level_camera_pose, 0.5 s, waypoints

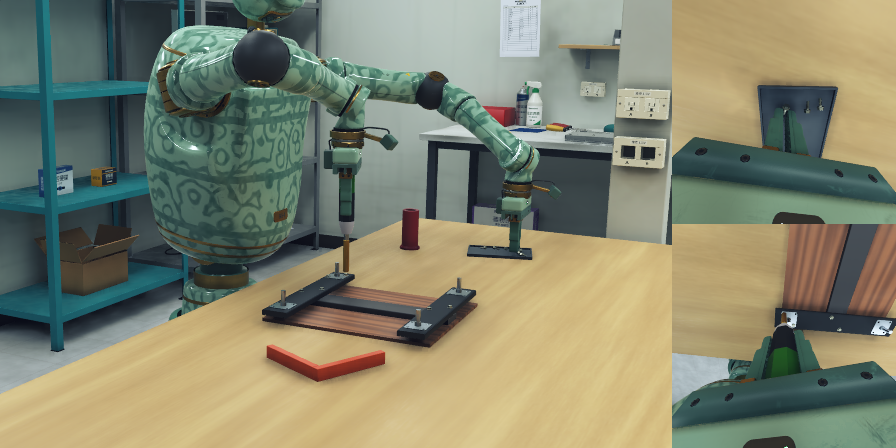R 27 336 1831, 1 100 0, -10 0 -99, 30. L 427 486 2174, 0 100 0, -38 0 -93, 5. Base. Camera 502, 0 20 98, 100 -2 0
R507584708501600500490500401030 L607622794500600500462500407005 B500500500

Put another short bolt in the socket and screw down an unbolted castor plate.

R507584708501600500490500401000 L607622794500600500462500407002
